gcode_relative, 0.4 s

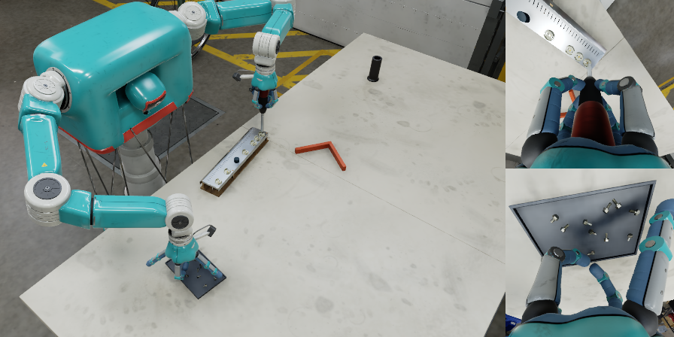R 521 -280 22, 6 -12 -99, 46 -88 13, 4, tips 0 -9 112, 96 0 109, 0 9 111, -96 0 109. L 347 284 169, -2 0 -100, -100 0 2, 22, tips 0 18 120, 18 0 120, 0 -17 119, -18 0 120. Base. Camera 1098 -713 1091, -45 56 -70, 78 63 0

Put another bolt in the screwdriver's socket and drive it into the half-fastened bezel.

T1 G91 G1 X0.0 Y0.0 Z0.0 A0.0 B0.0 C0.0 S4.7
T2 G91 G1 X0.6 Y0.3 Z-5.0 A0.0 B0.0 C0.0 S7.2
T2 M100 (middle) 1.0 0.0 0.0
